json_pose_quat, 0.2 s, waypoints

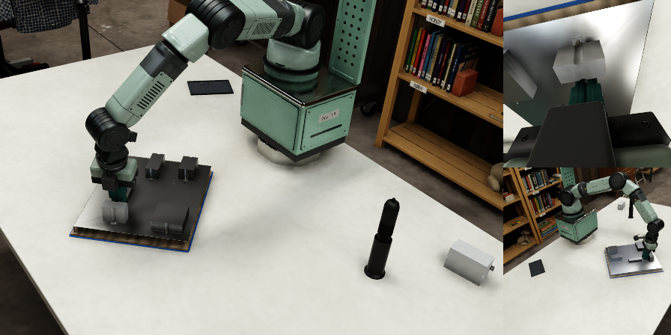R 562 14 817, -13 -13 -98, 71 -71 0, 6. Camera 1040 1032 1687, -54 -62 -57, -78 62 7
{"arm": {"position": [0.562, 0.014, 0.817], "rotation": [0.037, 0.920, 0.381, -0.085], "gripper": 0.006}}

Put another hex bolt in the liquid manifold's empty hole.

{"arm": {"position": [0.562, 0.014, 0.812], "rotation": [0.036, 0.920, 0.381, -0.083], "gripper": 0.004}}
